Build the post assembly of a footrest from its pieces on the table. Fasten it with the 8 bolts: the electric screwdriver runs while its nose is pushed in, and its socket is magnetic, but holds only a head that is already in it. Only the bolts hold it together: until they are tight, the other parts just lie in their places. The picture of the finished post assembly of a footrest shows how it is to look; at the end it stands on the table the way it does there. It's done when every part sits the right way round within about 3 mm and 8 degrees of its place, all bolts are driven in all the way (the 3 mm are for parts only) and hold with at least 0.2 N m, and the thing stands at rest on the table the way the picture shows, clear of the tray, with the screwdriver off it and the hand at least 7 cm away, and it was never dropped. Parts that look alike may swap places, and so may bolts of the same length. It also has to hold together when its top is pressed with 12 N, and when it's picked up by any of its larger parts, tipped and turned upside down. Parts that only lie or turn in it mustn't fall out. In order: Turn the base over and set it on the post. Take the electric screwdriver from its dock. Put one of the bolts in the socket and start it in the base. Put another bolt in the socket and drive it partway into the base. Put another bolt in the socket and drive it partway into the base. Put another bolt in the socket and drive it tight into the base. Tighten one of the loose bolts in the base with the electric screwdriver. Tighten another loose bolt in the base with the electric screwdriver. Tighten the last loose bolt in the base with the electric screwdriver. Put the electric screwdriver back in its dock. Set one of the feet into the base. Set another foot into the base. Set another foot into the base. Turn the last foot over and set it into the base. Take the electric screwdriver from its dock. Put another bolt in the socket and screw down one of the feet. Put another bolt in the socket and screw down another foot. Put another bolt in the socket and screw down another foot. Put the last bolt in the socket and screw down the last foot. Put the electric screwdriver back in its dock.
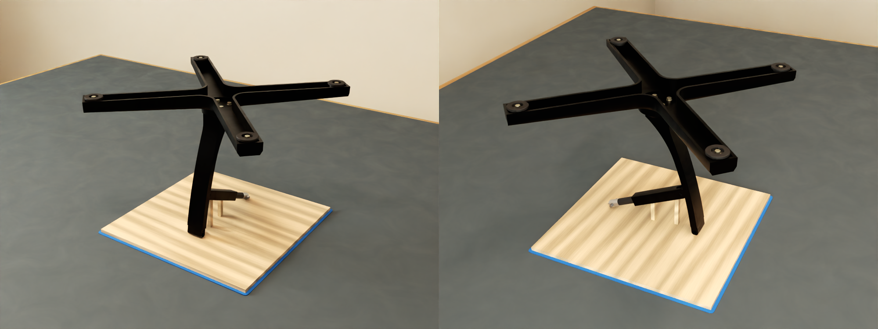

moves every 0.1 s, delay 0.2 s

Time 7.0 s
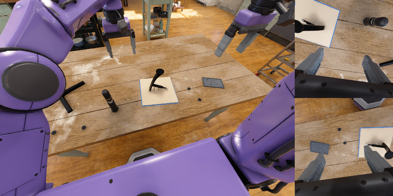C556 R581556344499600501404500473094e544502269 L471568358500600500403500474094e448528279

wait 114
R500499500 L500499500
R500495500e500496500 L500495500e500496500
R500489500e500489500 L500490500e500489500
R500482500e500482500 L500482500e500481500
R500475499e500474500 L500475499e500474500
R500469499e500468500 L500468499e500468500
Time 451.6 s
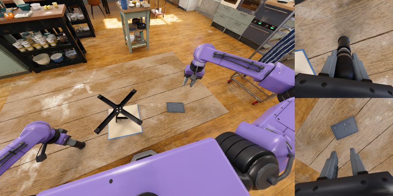C556 R563619357500600502403499525031e618558292 L386659278499600500402500518034e370582198

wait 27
R500500500500500500497
R500507500500501500500 L501495500
R499519501501503500494 L501488500
R499536501501505499500 L500473499
R499552500502507499495e497510507 L499458499
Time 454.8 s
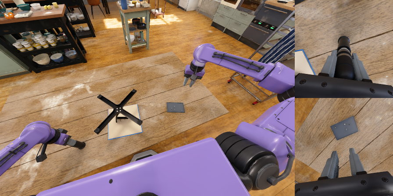C556 R563620357500600502403499526024e618558292 L386658278500600500402500518034e371582198

R498563499502508499500 L499446498
R497568499503509499495 L500438499
R495569500503509499500 L501433500
R494571501503510499496e485510522 L501430501
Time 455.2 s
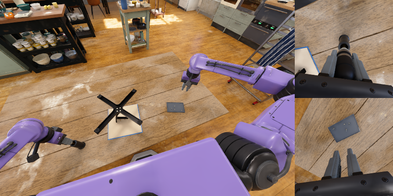C556 R562638357502600503406500535014e616560296 L386642277500600500402500518034e372583195

R494570501503509500500 L500429501
R495569501503509500500 L499429501
R497564500503507500500 L502430502
R497557500503505500500 L507431504
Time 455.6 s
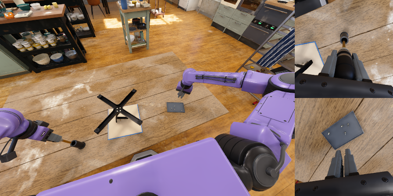C556 R561661358503600505410501544010e610564303 L386621277500600500402500518034e371581196

R497547500 L520442510
R498537500e488515512 L536458518
R500527500501501501500 L550475524e491468543
R500519500e495510504 L559487528
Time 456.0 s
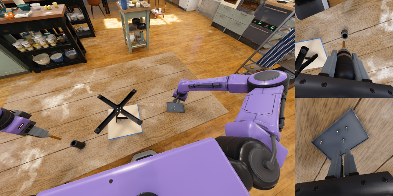C556 R560678358504600507412500548010e604568310 L391602280500600500402500518034e368573204

R501512500 L562494529
L563497529
R499502500 L562499530
L562500530
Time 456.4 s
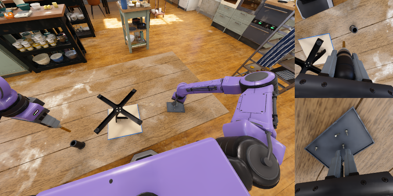C556 R560681358503600508413499549010e602569311 L410598289499600499402499518034e366561220

L562500531
L562499531
L563500531e527473560
L563499531
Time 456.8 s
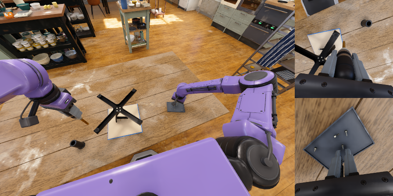C556 R559682358503600508413499549010e602569311 L429598299499600499402499518034e372550239

L563500531e537481559
L563500532
L563500532e545488553
L563499533
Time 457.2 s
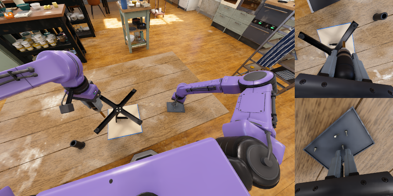C556 R559682358503600508413499549010e602570311 L449599309499600499402499518034e383543258

L562500532e551494546
L562500531
L563501531e556499538
L564500531
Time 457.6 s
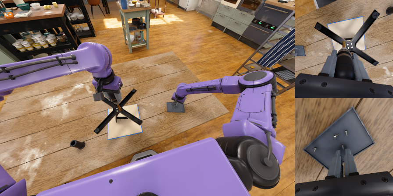C556 R559682358503600508413499549010e602570311 L466599318499600498402499518034e399540273

L560501529e557504530
L552501525
L538505518
L523508511
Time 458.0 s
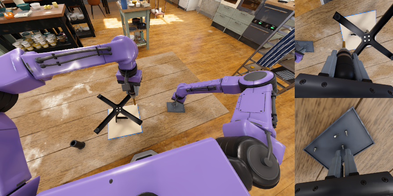C556 R559682358503600508413499549010e602570311 L486599327499600498402499518034e417540283

L511509505
hold
L501502501
hold
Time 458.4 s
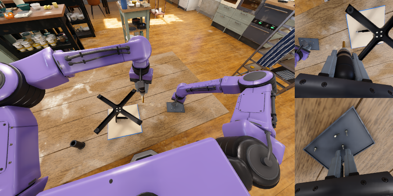C556 R559682358503600508413499549010e602570311 L494603331500600499402500518034e423542286

hold
hold
hold
hold
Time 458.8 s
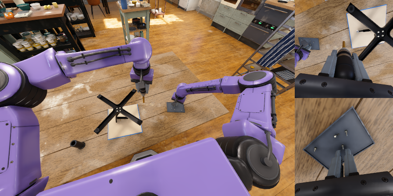C556 R559682358503600508413499549010e602570311 L494603331500600499402500518034e423542286

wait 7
R500501499500502500500
R500503499500506500500
R500505498500507500500
R500506499
R500506499
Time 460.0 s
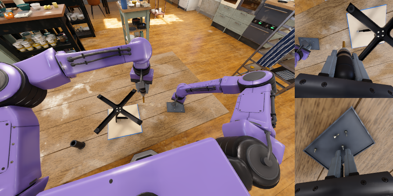C556 R559683357504600507416499554010e601570312 L494603331500600499402500518034e423542286

R500505500
R500505500
R500505500
R500505500
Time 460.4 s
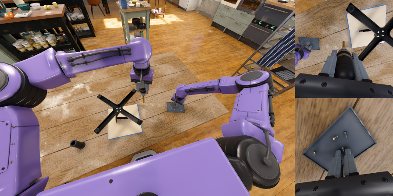C556 R560685357504600507416499554010e600571312 L494603331500600499402500518034e423542286

R500504500
R500500500
hold
hold
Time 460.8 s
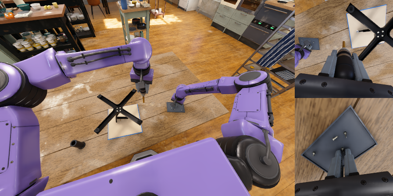C556 R560686358504600507416499554010e600571313 L494603331500600500402500518034e423542286

hold
hold
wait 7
R500501500500500500490
hold
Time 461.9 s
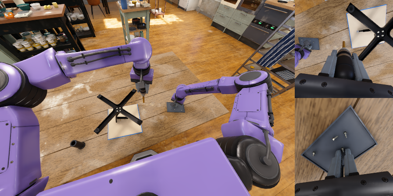C556 R560686357504600507416499554010e600571313 L494603331500600499402500518034e423542286

hold
hold
hold
hold
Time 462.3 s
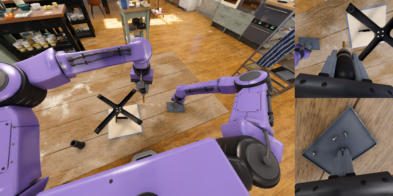C556 R560686358504600507416499554002e600571313 L494603331500600499402500518034e423542286

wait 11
R499493500
R499482499500501500500
R490474496500503504500
R478474491499507510500
R467481487497510515500
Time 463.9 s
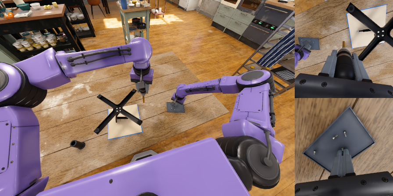C556 R558680357502600507417497556002e602569311 L494603331500600499402500518034e423542286

R460490484496512519500e509504493
R457497484495512520500
R456501484495513521500
R457500485494513521500
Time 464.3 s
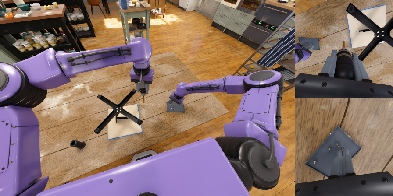C556 R546677352483598504427485566002e604569309 L494603331500600499402500518034e423542286

R458499484494513521500e504513497
R458497485493512520500
R459497485492511520500
R459495486491511520500
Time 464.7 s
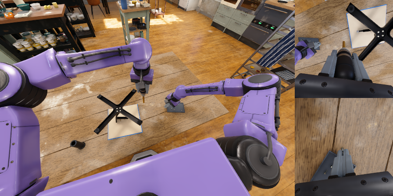C556 R534677348465594502440476576002e605572309 L494603331500600499402500518034e423542286

R460493486491511520500
R462491485490511520500
R463489485490511520500
R465488485489511520500
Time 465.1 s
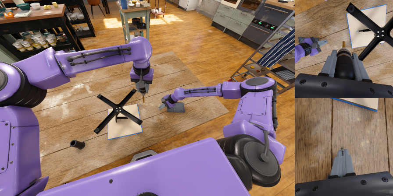C556 R520674343443582498457473586002e605576308 L494602331500600499402500518034e423542286

R466486484489510520500
R468484485488509520500
R470482485487509520500
R471480486487508520500
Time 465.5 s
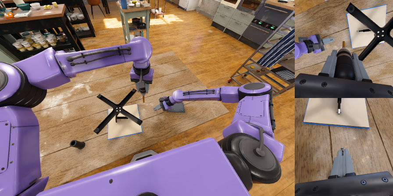C556 R511670339428570496471476592002e607582306 L494602331500600499402500518034e423542286

R473478486487508520500
R474477486486507520500
R476477487486506519500e503523488
R479478488486505518500 L500508499
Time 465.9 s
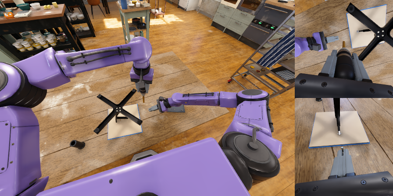C556 R501663334413549493485487598002e608588303 L494602331500600499402500518034e423542286

R482479490488504516500 L499523499
R487483492490503513500 L499536499e497517507
R491488494493502510500 L498543499
R495493496 L499536499
